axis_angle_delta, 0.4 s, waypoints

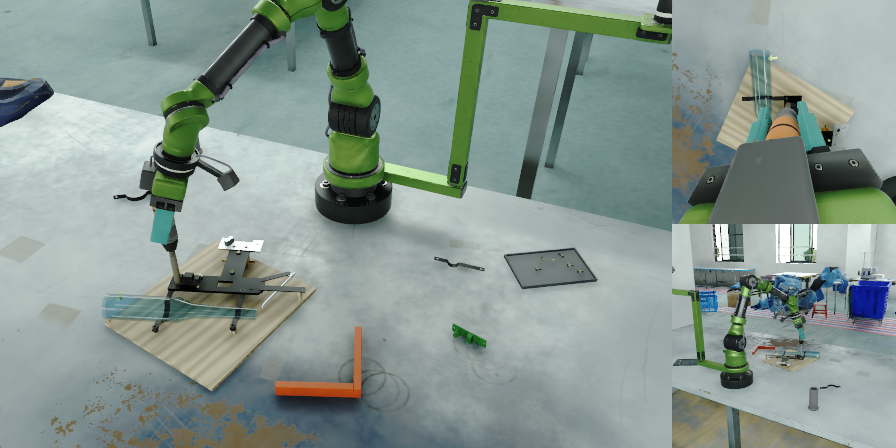R 418 -173 163, 15 -27 -95, -88 -48 0, 35. Camera 1054 430 787, -73 -33 -60, -41 91 0

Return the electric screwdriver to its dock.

position: -0.7 -0.5 2.4; rotation: -0.04 -0.02 -1.00 0.5; gripper: 2.5
